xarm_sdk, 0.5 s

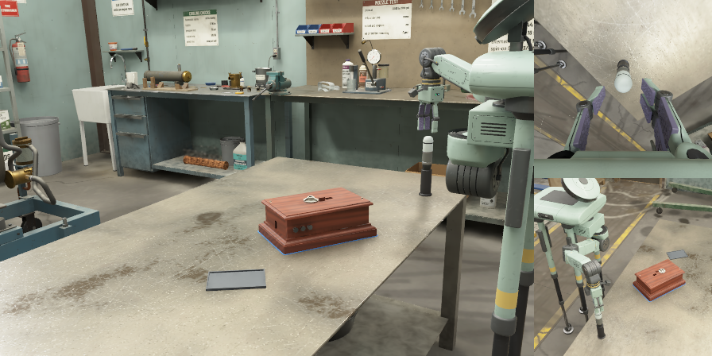R 508 -537 1020, 0 1 -100, 76 -65 -1, 58. Base. Camera -55 1309 1359, 55 -79 -27, -82 -57 -3
arm.set_servo_cartesian([508.4, -537.4, 1019.8, -179.7, -0.1, 49.8])
arm.set_gripper_position(408)
base.move(0.0, 0.0, 0.0)

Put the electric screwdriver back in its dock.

arm.set_servo_cartesian([508.2, -537.3, 1041.2, -179.7, 0.0, 49.8])
